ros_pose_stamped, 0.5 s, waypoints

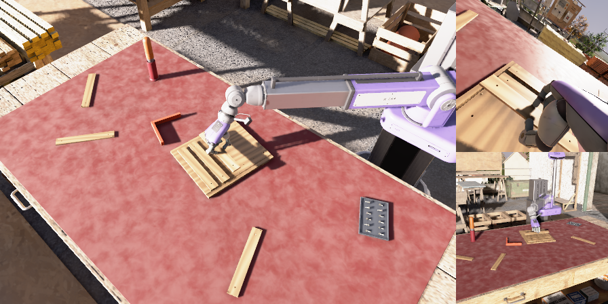R 708 -500 38, -4 11 -99, 98 -19 -6, 9, tips 17 26 105, 17 68 105, 7 33 75, -8 29 68, -17 31 60. Base. Camera 1327 104 1092, -47 -43 -77, -67 74 0
pose: {position: {x: 0.7080, y: -0.5001, z: 0.0382}, orientation: {x: -0.771, y: -0.634, z: -0.018, w: 0.054}}
gripper: {position: 0.0092}
thumb: {thumb_x: 0.0175, thumb_y: 0.0265, thumb_z: 0.1051}
index: {index_x: 0.0175, index_y: 0.0682, index_z: 0.1049}
middle: {middle_x: 0.0066, middle_y: 0.0332, middle_z: 0.0748}
ring: {ring_x: -0.0080, ring_y: 0.0293, ring_z: 0.0679}
little: {little_x: -0.0167, little_y: 0.0310, little_z: 0.0598}
base: {forward: 0.0000, left: 0.0000, turn_left: 0.000}

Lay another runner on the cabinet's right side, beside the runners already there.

pose: {position: {x: 0.7083, y: -0.5005, z: 0.0347}, orientation: {x: -0.770, y: -0.636, z: -0.019, w: 0.051}}
gripper: {position: 0.0000}
thumb: {thumb_x: 0.0175, thumb_y: 0.0312, thumb_z: 0.1035}
index: {index_x: 0.0180, index_y: 0.0641, index_z: 0.1031}
middle: {middle_x: 0.0066, middle_y: 0.0334, middle_z: 0.0750}
ring: {ring_x: -0.0082, ring_y: 0.0292, ring_z: 0.0663}
little: {little_x: -0.0162, little_y: 0.0311, little_z: 0.0605}
